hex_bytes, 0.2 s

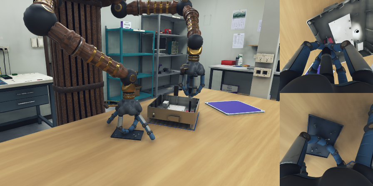R -50 434 887, 0 100 0, 61 0 79, 10, tips 0 -15 163, 146 0 157, 0 15 163, -146 0 157. L 294 264 1045, 0 100 0, -100 0 -1, 22, tips 0 20 178, 20 -2 177, -4 -22 177, -22 3 177. Base. Camera 1198, 0 25 97, 100 -1 0

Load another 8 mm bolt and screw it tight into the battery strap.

7F97FD809800800800F3B8008157FF8008008007FB7F47FF800800800800800800800800800F6B800800800800800800800800800800800800800800800
